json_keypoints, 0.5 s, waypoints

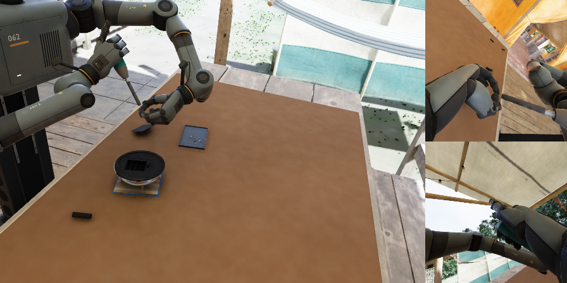R 322 150 1110, -24 97 -1, 63 16 76, 0, tips 72 93 78, 24 41 88, 6 34 80, -12 31 75. L 467 68 956, -85 -45 -27, -52 79 32, 0, tips 17 -38 107, 25 -53 109, 6 -45 65, -13 -42 58. Base. Camera 1068 -659 1478, -36 76 -55, 87 49 10
{"right": {"points": [351.4, 33.6, 1110.9, 315.9, 148.3, 1102.7, 328.5, 151.6, 1117.9], "thumb": [71.6, 93.4, 78.1], "index": [24.0, 41.3, 87.7], "middle": [5.6, 34.5, 80.3], "ring": [-12.1, 30.9, 74.5]}, "left": {"points": [569.5, 122.2, 987.9, 462.2, 75.7, 958.9, 472.6, 59.9, 952.6], "thumb": [17.4, -37.7, 107.1], "index": [24.5, -53.4, 108.8], "middle": [5.6, -44.8, 65.1], "ring": [-13.5, -42.1, 58.0]}, "base": [0.0, 0.0, 0.000]}

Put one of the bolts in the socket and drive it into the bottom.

{"right": {"points": [351.0, 33.5, 1112.2, 315.5, 148.2, 1103.1, 328.0, 151.6, 1118.3], "thumb": [66.6, 95.1, 79.5], "index": [24.0, 41.1, 80.0], "middle": [5.6, 35.3, 73.5], "ring": [-12.1, 31.5, 70.1]}, "left": {"points": [568.0, 121.8, 988.1, 460.2, 75.8, 960.6, 470.5, 59.9, 954.0], "thumb": [18.5, -41.6, 105.0], "index": [24.5, -51.0, 107.6], "middle": [5.6, -44.9, 65.1], "ring": [-13.3, -42.1, 57.9]}, "base": [-0.1, 0.0, 0.000]}
